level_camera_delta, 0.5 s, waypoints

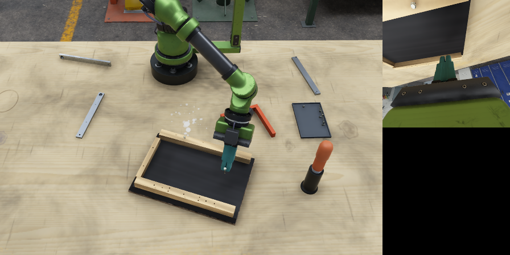R 95 884 610, -17 86 -48, 95 0 -33, 2. Camera 983, 0 77 64, 100 0 0

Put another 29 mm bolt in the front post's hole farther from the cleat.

R458512462481501506498
